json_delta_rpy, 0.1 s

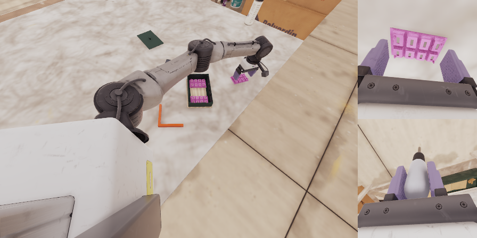R 502 -302 1104, 10 -19 -98, -88 -47 1, 34. L 624 558 804, 0 -1 -100, -99 -17 0, 91. Base. Camera 167 60 1348, 5 42 -91, 99 -12 0

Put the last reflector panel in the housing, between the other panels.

{"right": {"grip": 0.14}, "left": {"position": {"x": 0.1, "y": 0.2, "z": -4.9}}}
